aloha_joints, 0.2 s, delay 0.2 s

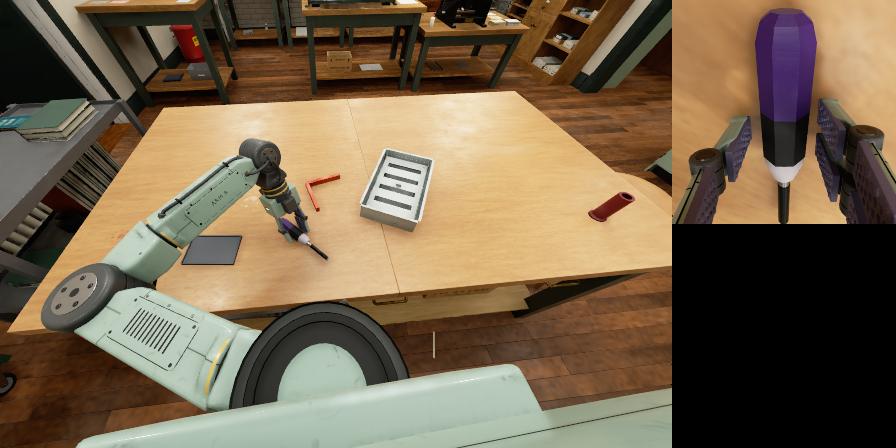R joints -70 82 87 114 -100 -97 93, 615 57 788, -20 -17 -96, 65 -76 0, 46. Torso joints 618. Base. Head -8 54. Camera 229 -10 1338, 58 -8 -81, -14 -99 0
[-1.221, 1.439, 1.515, 1.997, -1.741, -1.694, 1.631, 0.39, 0.618, 0.000, 0.000, 0.000, -0.138, 0.942]

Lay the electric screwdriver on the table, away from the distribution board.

[-1.210, 1.476, 1.440, 1.997, -1.808, -1.742, 1.608, 0.39, 0.618, 0.000, 0.000, 0.000, -0.138, 0.941]
